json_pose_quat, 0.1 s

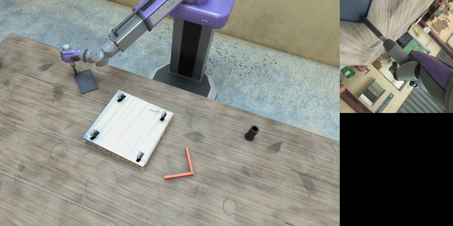R 536 -514 153, -55 -83 -5, 82 -54 -19, 0, tips 36 65 102, 19 32 75, 6 29 74, -8 26 68, -20 27 70. Base. Camera 1275 283 1107, -51 -14 -85, -35 94 5
{"arm": {"position": [0.536, -0.514, 0.153], "rotation": [0.267, 0.602, 0.401, -0.637], "gripper": 0.000, "thumb": [0.036, 0.065, 0.102], "index": [0.019, 0.032, 0.075], "middle": [0.006, 0.029, 0.074], "ring": [-0.008, 0.026, 0.068], "little": [-0.020, 0.027, 0.070]}, "base": [0.000, 0.000, 0.000]}

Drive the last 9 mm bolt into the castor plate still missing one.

{"arm": {"position": [0.536, -0.515, 0.155], "rotation": [0.268, 0.600, 0.401, -0.639], "thumb": [0.034, 0.067, 0.101], "index": [0.019, 0.032, 0.073], "middle": [0.005, 0.029, 0.074], "ring": [-0.009, 0.028, 0.052], "little": [-0.017, 0.027, 0.051]}}
